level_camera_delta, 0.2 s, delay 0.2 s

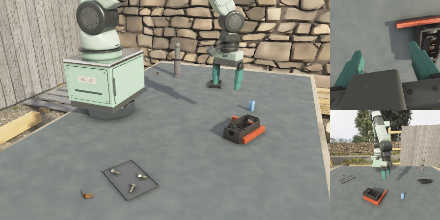R 226 331 1009, 1 100 0, 72 0 -69, 82. Camera 476, 0 40 92, 100 1 0

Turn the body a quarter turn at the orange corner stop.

R524527410499504500500
